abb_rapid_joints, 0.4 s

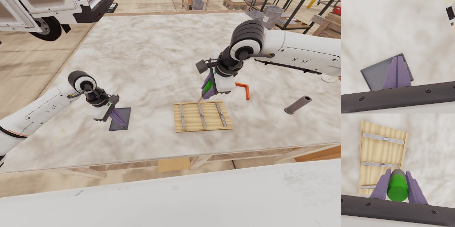R joints 90 51 -88 118 -107 84 -22, 486 -200 186, 34 2 -94, 94 -2 34, 37. L joints 50 44 -57 100 -110 92 120, 453 203 48, -2 -15 -99, -96 29 -2, 2. Torso joints 350. Base. Camera 141 -8 547, 56 -6 -82, -11 -99 0
T_ROB_R: MoveAbsJ [90.4,51.2,-87.6,117.6,-106.5,83.6,-21.9], vmax, fine, tool0;
T_ROB_R: g_MoveTo 37.4;
T_ROB_L: MoveAbsJ [50.3,43.9,-56.5,100.0,-109.6,92.3,119.6], vmax, fine, tool0;
T_ROB_L: g_MoveTo 1.8;
Set_torso [349.9];
Set_base [0.0,0.0,0.0];

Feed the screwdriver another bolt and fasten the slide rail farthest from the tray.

T_ROB_R: MoveAbsJ [97.0,33.6,-84.6,99.8,-92.7,93.0,-23.0], vmax, fine, tool0;
T_ROB_R: g_MoveTo 27.2;
T_ROB_L: MoveAbsJ [47.5,42.7,-53.3,99.3,-98.1,83.1,81.4], vmax, fine, tool0;
T_ROB_L: g_MoveTo 0.0;
Set_base [-0.2,0.0,0.0];
